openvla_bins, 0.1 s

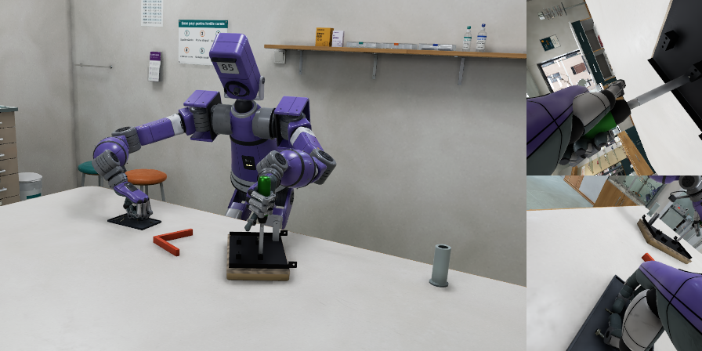R -413 154 1738, 1 98 20, 93 6 -36, 0, tips 18 38 106, 19 56 107, 7 43 70, -10 41 62. L 27 105 1310, 48 52 -70, 87 -16 47, 0, tips 65 -95 79, 21 -30 72, 5 -28 60, -11 -25 55. Base. Camera 1324, 4 -97 -23

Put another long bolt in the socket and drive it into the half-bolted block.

128 128 128 128 128 128 4 128 127 128 128 128 128 127 128 129 128 128 128 128 128 128 128 128 128 0 128 128 128 128 128 128 128 128 128 128 128 128 128 128 128
